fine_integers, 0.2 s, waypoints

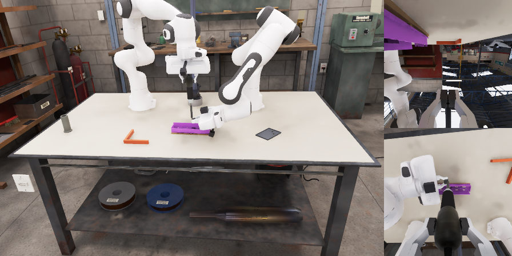R 513 45 314, -1 1 -100, -7 -100 -1, 35. L 509 60 108, 0 -97 -23, 100 0 0, 2. Camera 1770 240 674, -89 -14 -43, -13 99 -5
51342,4547,31412,-31256,1156,234,3514,50907,6021,10784,13741,13831,-10886,177

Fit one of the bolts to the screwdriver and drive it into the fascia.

51342,4856,30794,-31313,1140,82,35,50902,6043,10887,13727,13792,-10911,0
